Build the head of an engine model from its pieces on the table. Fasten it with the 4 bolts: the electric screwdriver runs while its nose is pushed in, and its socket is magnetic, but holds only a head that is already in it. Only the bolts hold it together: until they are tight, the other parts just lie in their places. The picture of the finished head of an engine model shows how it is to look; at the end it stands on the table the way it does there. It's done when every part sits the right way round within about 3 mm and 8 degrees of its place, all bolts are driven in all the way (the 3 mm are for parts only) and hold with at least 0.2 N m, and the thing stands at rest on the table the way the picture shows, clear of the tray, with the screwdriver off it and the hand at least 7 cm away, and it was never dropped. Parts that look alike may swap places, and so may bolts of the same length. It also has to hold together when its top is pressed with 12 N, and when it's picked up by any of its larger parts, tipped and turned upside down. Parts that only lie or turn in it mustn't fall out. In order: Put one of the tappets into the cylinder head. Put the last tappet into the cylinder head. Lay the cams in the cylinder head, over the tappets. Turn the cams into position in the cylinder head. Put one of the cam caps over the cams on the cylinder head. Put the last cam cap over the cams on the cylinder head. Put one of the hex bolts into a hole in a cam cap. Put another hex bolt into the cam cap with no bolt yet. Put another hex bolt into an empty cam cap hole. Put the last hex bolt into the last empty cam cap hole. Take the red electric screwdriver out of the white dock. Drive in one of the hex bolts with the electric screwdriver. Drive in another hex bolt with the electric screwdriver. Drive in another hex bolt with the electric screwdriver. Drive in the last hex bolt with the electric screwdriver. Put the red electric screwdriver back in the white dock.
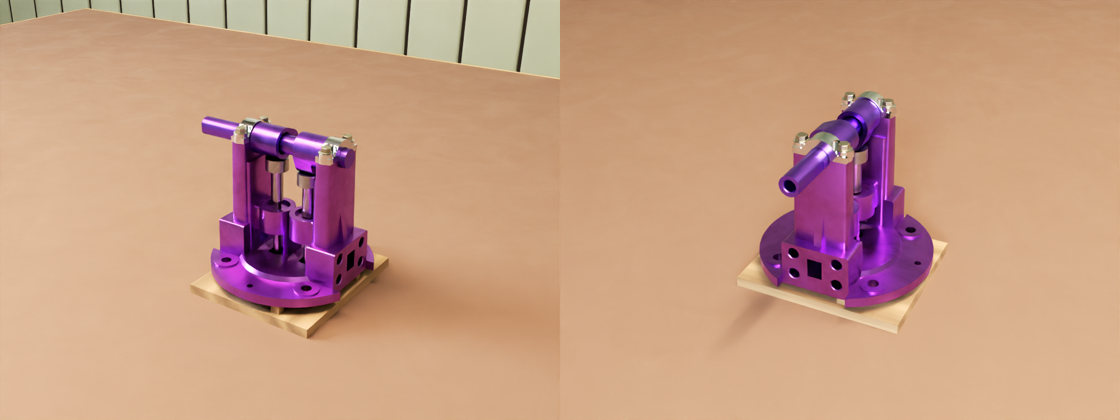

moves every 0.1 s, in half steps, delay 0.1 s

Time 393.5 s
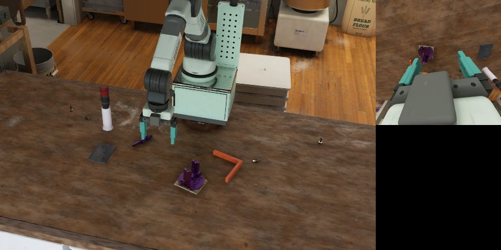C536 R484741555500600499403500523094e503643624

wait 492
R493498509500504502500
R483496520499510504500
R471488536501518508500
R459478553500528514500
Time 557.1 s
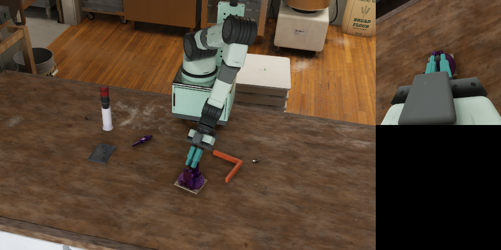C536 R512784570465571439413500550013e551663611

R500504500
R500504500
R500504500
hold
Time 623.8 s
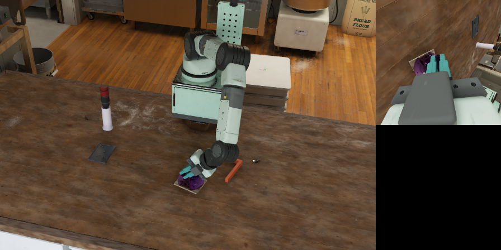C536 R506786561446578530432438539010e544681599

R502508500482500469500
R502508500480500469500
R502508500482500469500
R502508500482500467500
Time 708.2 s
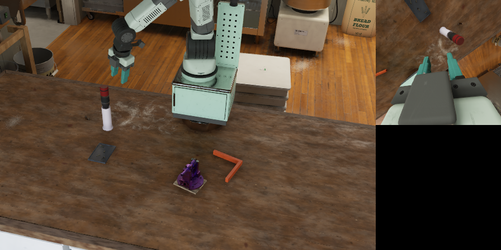C536 R436729641486596524423474559043e512630643

R419500580511504491500
R417506578513504492500
R419518574512504489500e409546468
R424534569512504485500
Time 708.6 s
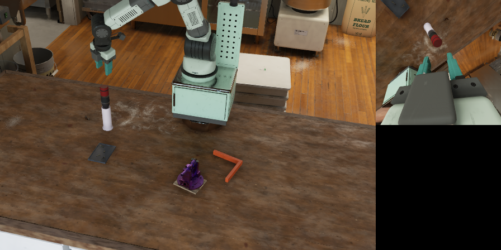C536 R418730657494594532423475559043e494638637

R431552559510506483500
R445574549508506483500
R456590541508506483500
R465600532506506483500
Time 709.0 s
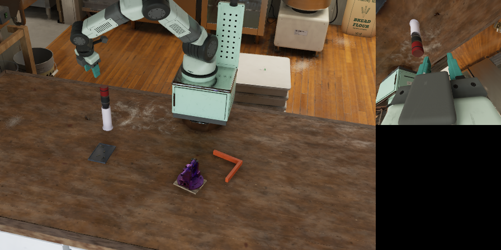C536 R406745668508592539423481561043e471653632

R473600523504506482500
R477604519505506480500e422596498
R480604517505506480500
R480610515504506482500
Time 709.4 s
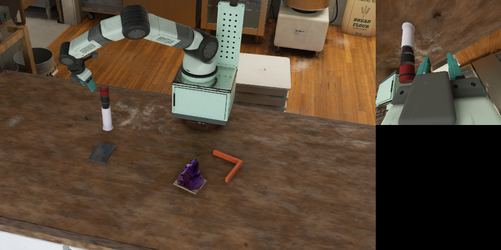C536 R401764672521588542423489563043e458667632

R478610517504506482500
R480604517504506482500
R481598520504506484500
R486582514501504490500
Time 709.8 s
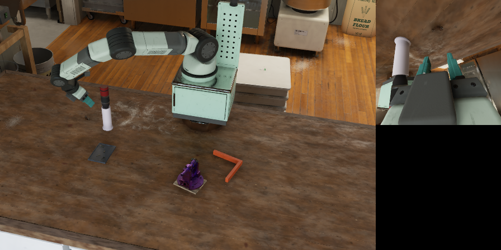C536 R396789677536582544426497567043e442696638

R489568509501502494500
R492554503
R494536501e495540505
R496520499500500500500
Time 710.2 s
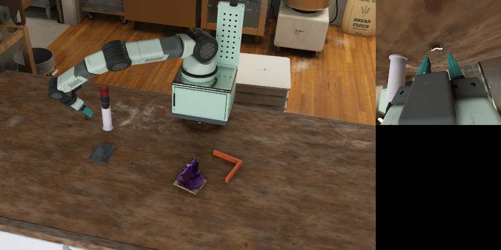C536 R395801678539581544426499568043e438708642

R500510500
hold
hold
hold
hold
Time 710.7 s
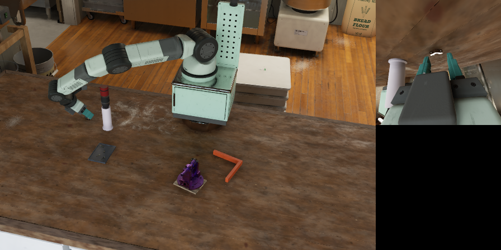C536 R395803678539581544426499568043e438710642

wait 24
R500508498
R501516496
R501516496
R501508496
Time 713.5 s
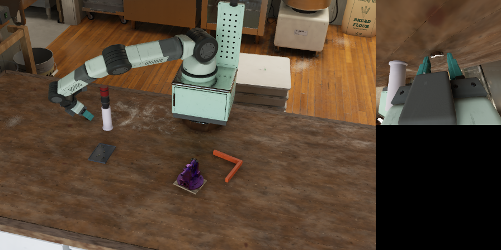C536 R395805677539581544426499568043e438712642

hold
hold
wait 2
Re494492511
hold
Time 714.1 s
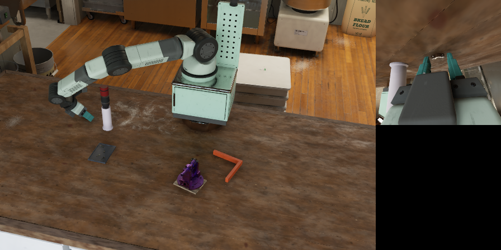C536 R395805677539581544426499568043e438711643

hold
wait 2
R500502500
hold
R500502500
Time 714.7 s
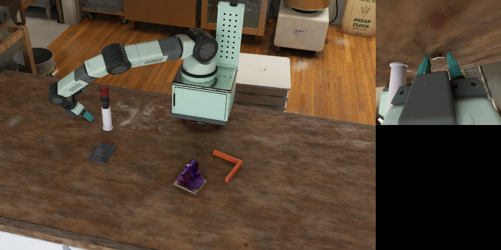C536 R395805677539581544426499568043e437711643

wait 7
R500500500500500500460
R500500500500500500460
R500500500500500500460
R500500500500500500463
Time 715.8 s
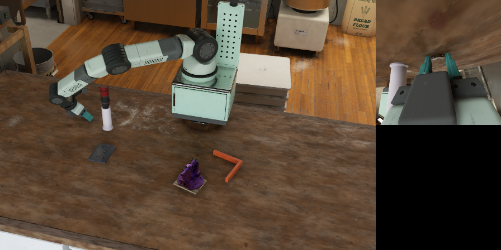C536 R395806677539581544426499568032e437711643

hold
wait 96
R500496500
R500486500
R500470500
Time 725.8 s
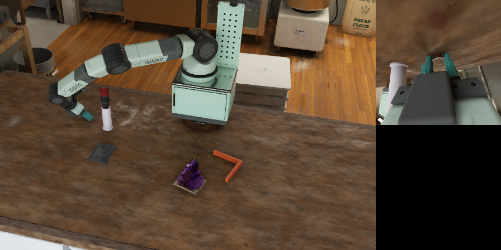C536 R395804677539581544426499568031e437710643

R504448497
R509430493498502500500
R516414486494504499500
R521406481494504499500
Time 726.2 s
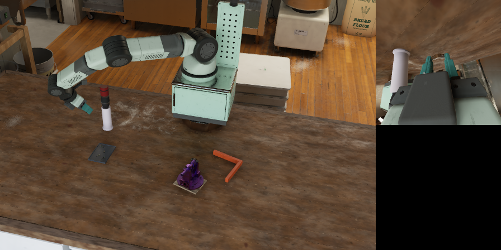C536 R397790675540582541427501569031e440697641

R523400477494504501500
R524396475494506501500
R526396475494506499500
R525396477494506499500
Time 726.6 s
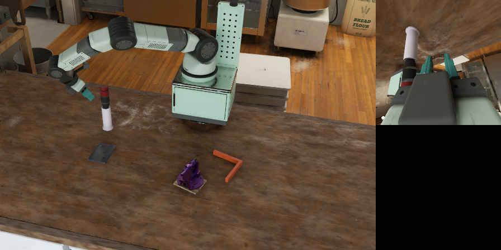C536 R402769670540584536430503571031e447678639

R523394477492504499500
R521394477492504499500
R522396473494506499500
R526398469494506501500e548438502
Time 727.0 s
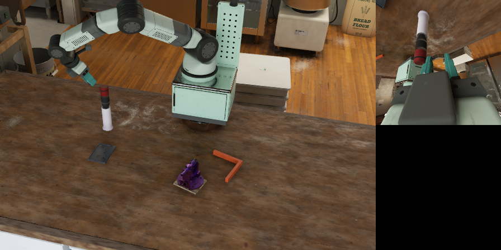C536 R407746665541586530432507573031e456662641

R535408462492504503500
R547426454491502505500
R563442440491502507500
R572462429491502509500
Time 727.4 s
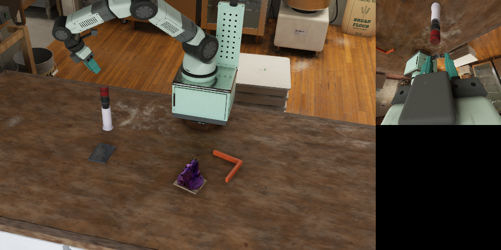C536 R416730655538589524434509574031e470648641

R577480424491500509500
R577492424490500511500
R577496426490500511500
R579494424490498511500e578462506
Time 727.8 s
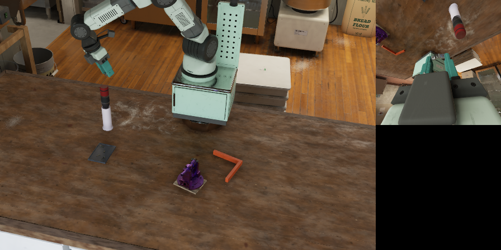C536 R433727639531593517433509574031e487637642

R577492426492498511500
R572494431492500511500
R574496427490500511500
R579498422490498511500
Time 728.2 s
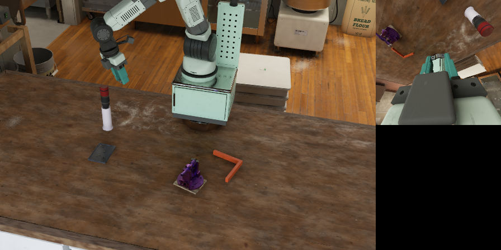C536 R449726623523597512432507573031e501631646

R579498422490498511500
R581500424490500513500
R582500428490500513500
R583500426490498511500
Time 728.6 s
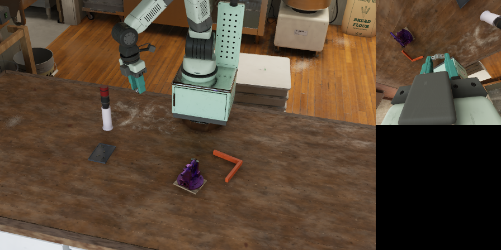C536 R467726607514599505431506572031e512627651

R576500427490498511500
R572504427490498513500
R577512426488498515500
R574522427484496516500
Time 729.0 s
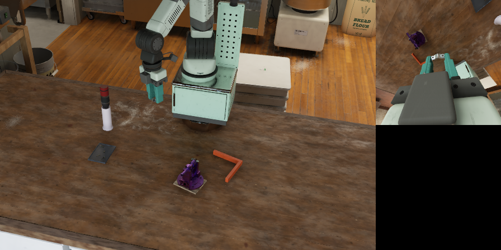C536 R483727592504600498429504570031e518626651

R568534428479496521500
R561550434472494527500
R554570445468492530500
R546582458464490531500
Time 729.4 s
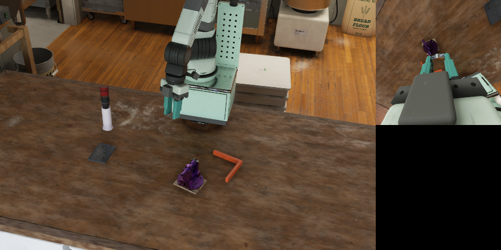C536 R497737578487597480425504566031e526628648

R539592467462490531500
R532596472459490533500
R527596477461490533500e618580415
R523594479461490533500
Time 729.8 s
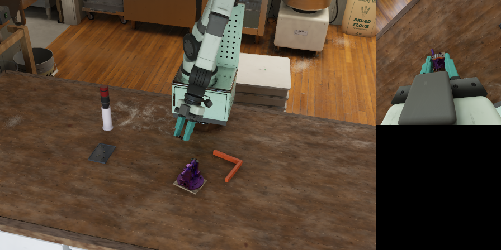C536 R505757571469582453420504560031e546639634

R517590480463490533500
R515584482468490530500
R510572485477494521500
R507564491484496512500
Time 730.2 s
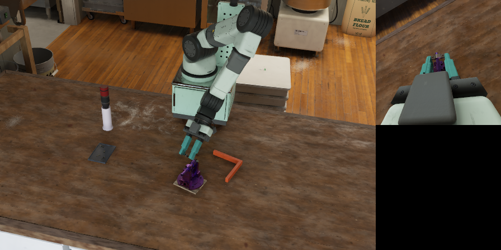C536 R508774568458562434416500554031e568666619

R504554497491498507500
R502538498
R500520498
R500508500
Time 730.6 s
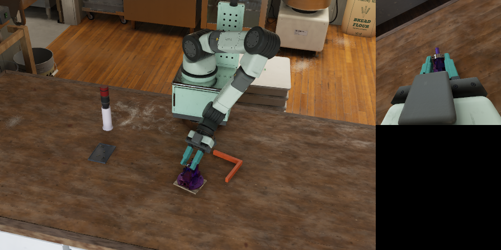C536 R509783567457558431415500553031e573677615

hold
hold
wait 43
R500502500
R502504500
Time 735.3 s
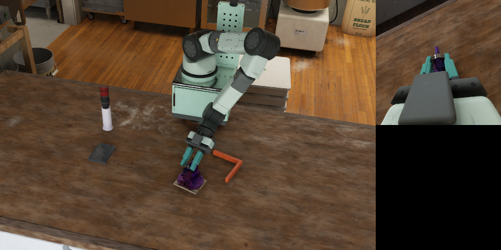C536 R509783567457558431415500553031e572677615

R502506500
hold
R500504500
R500504500
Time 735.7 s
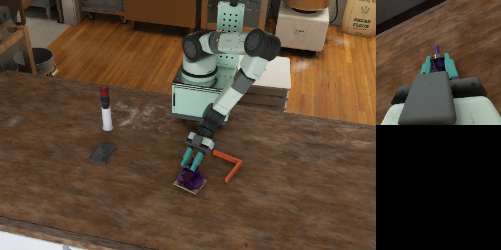C536 R509784567457558431415500553031e573678615

R500504500
R500504500
R500504500
R500504500
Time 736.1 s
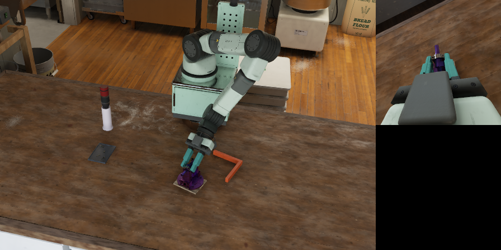C536 R509785567457558431415500553031e573679615

R500504500
R500504500
R500504500
hold
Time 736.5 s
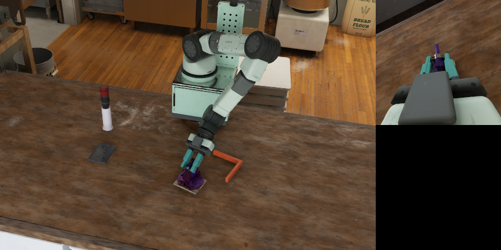C536 R510786567457558431415500553031e573680614

R500502500
hold
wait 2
Re456478480
R500502500500500500514
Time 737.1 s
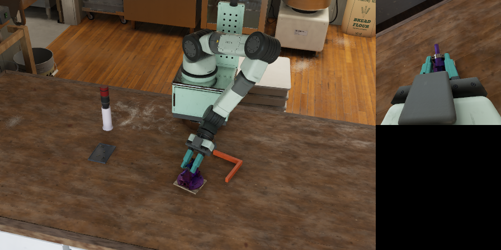C536 R510786567457558431415500553031e570679613

R498502500502500500507
hold
R500502500
hold
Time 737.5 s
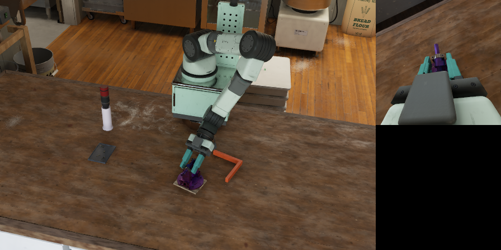C536 R509786567456558431415499553038e568678612

hold
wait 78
R500498502
R501490504
R503476506
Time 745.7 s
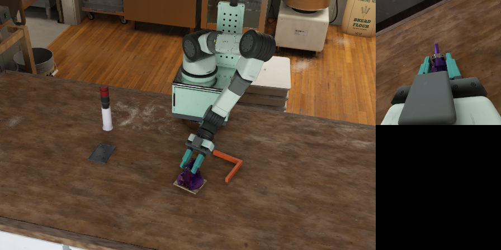C536 R510785567456558431415499553038e568677612

R493462507500502498500
R475450505500506498500
R446448515504512497500
R421454530507516495503
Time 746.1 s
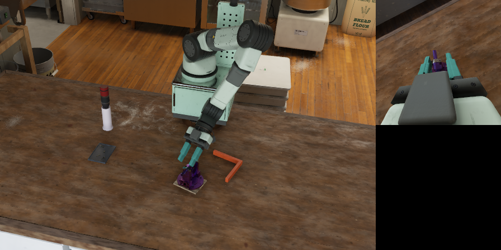C536 R504776569455560434418500557038e563666615

R402458539507520493500
R397462545507522493494
R399464547507520495500
R397466549507520495483
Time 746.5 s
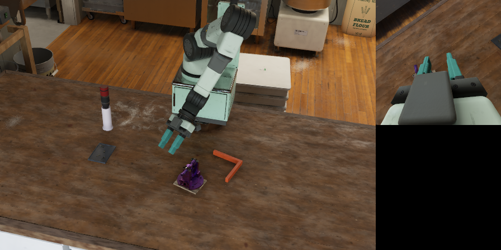C536 R483768578449565444427500568040e545654615

R395474548507520493500
R399486545505518493494
R399498543505516495500e422494496
R399508545503516496497
